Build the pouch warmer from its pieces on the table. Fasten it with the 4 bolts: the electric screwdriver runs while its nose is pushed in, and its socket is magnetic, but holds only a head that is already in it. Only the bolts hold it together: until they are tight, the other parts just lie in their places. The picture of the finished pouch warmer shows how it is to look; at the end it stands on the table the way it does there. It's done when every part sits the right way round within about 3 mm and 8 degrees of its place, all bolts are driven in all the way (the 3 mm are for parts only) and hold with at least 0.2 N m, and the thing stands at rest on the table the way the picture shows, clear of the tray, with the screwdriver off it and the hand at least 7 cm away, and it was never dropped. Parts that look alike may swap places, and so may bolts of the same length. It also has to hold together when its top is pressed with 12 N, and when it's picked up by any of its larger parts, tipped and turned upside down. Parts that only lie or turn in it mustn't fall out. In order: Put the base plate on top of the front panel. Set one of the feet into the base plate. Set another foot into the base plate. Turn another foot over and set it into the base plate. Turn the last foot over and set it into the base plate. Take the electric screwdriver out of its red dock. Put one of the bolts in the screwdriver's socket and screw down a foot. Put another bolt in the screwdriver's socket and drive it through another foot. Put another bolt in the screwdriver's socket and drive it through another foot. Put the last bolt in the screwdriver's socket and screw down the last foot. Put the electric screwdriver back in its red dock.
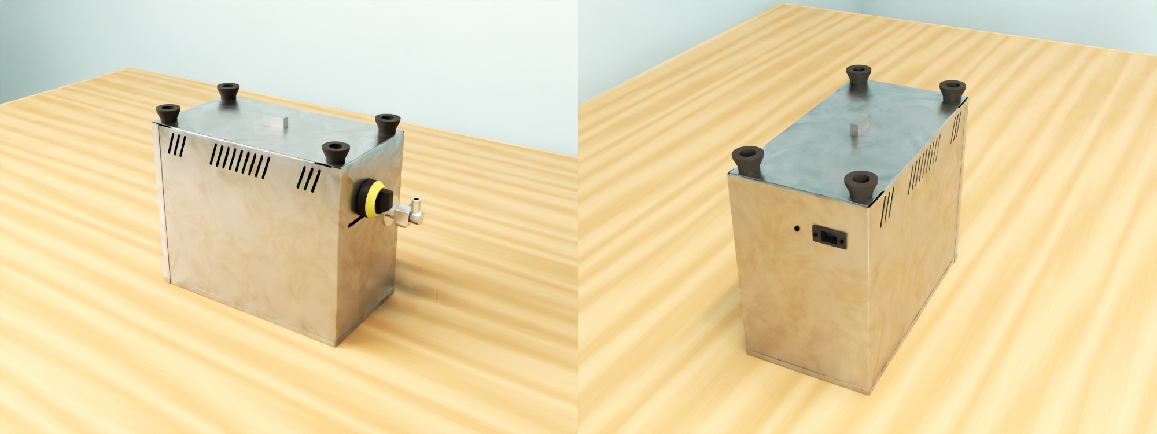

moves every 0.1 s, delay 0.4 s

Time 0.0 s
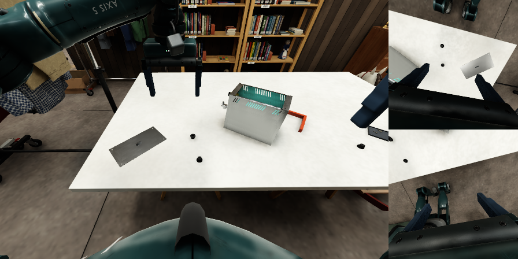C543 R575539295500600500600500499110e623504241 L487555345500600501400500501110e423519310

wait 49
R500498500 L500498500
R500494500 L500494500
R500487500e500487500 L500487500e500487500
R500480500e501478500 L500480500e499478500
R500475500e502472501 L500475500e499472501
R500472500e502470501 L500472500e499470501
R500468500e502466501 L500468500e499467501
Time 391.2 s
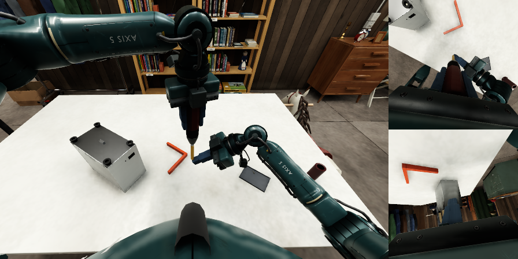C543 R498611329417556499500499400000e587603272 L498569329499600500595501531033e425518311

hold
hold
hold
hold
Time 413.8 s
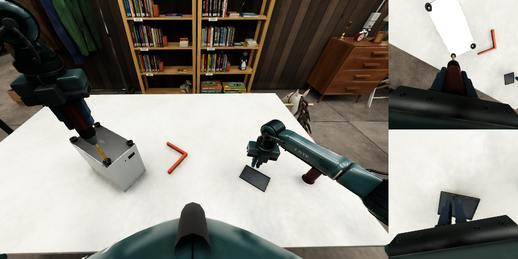C543 R567646346500600500597500477009e604583281 L427565326499600500595501531033e374528276

L500500500
L500502500
L500503499
L501502499
L501501500
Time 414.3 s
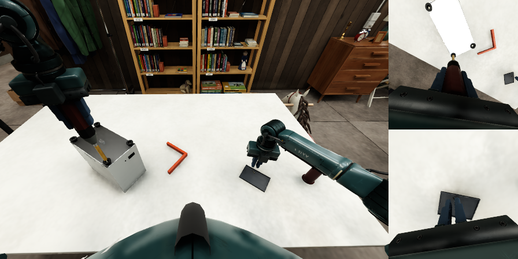C543 R567645346500600500597500477009e604583281 L427565326499600500595501531033e374528276

Le500497499
L500499500
hold
hold
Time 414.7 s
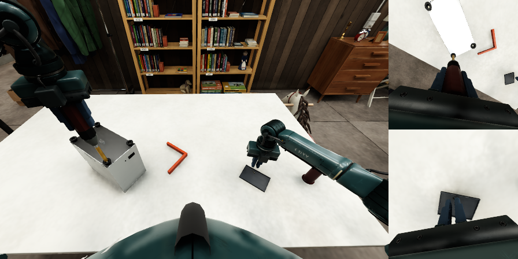C543 R567645346500600500597500477009e604583281 L427566326499600500595501531033e374529276

hold
hold
hold
hold
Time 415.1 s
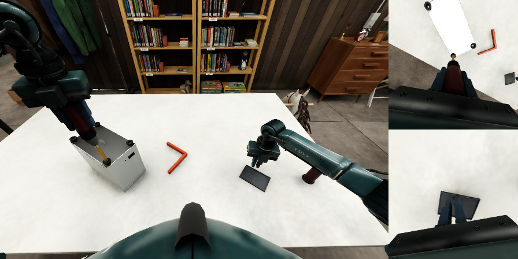C543 R567645346500600500597500477009e604583281 L427566326499600500595501531033e374528276

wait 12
L500499500
L499499500
hold
hold
L500501499
L501502499
L500502500
L500501500
hold
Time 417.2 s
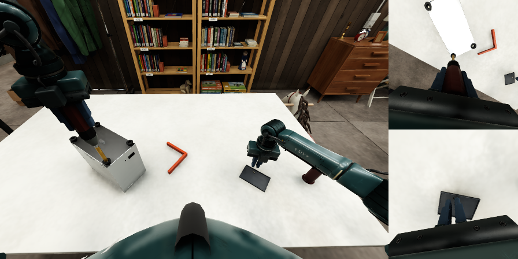C543 R567645346500600500597500477009e604583281 L427567326499600500595501531033e374528276

hold
hold
hold
hold
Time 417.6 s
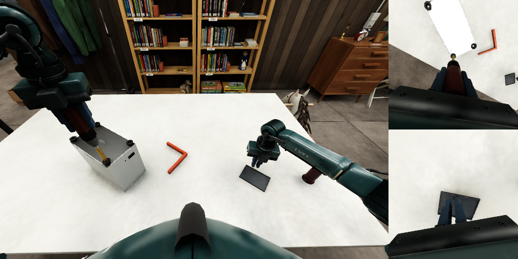C543 R567645346500600500597500477009e604583281 L427567326499600500595501531033e374528276

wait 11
L500502500
L500504500
hold
hold
L500503500
hold
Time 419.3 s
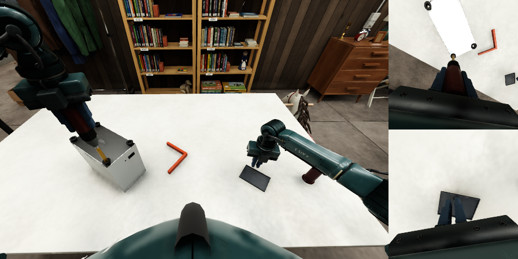C543 R567645346500600500597500477009e604583281 L427568326499600500595501531033e374528276

hold
L500503500
hold
L500504500
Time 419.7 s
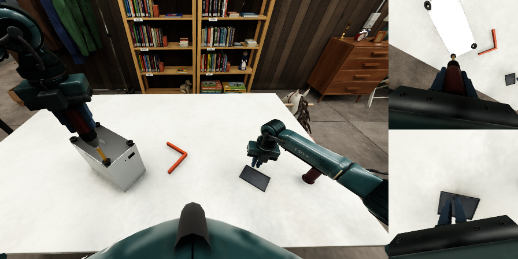C543 R567645346500600500597500477009e604583281 L427568326499600500595501531033e374529276

hold
hold
hold
hold
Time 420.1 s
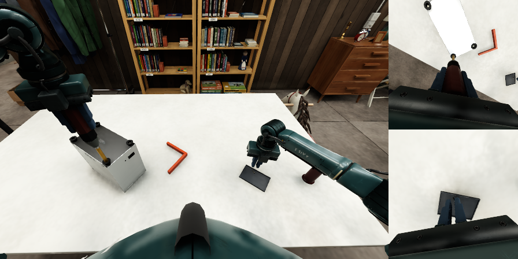C543 R567645346500600500597500477009e604583281 L427568326499600500595501531033e374529276

hold
L500504500
hold
hold
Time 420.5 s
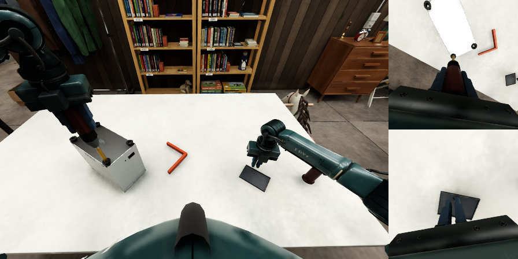C543 R567645346500600500597500477009e604583281 L427568326499600500595501531033e374529276

hold
hold
hold
hold
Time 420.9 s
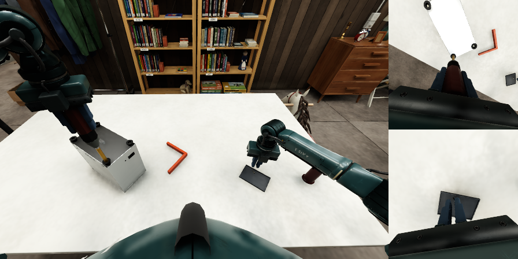C543 R567645346500600500597500477009e604583281 L427569326499600500595501531033e374529276

hold
hold
Le501533509
hold
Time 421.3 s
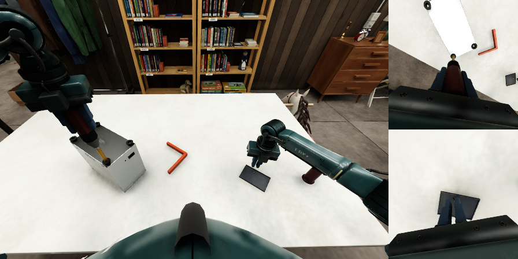C543 R567645346500600500597500477009e604583281 L427569326499600500595501531033e374529276

L499504501499499499500
hold
hold
hold
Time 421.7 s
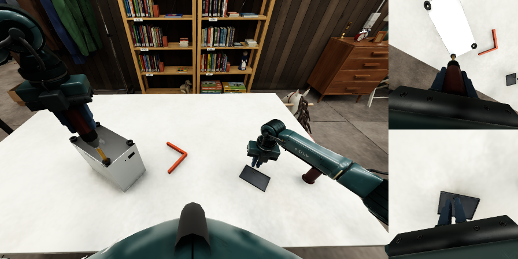C543 R567645346500600500597500477009e604582281 L427568326498600500595501531033e374535278

hold
hold
hold
hold
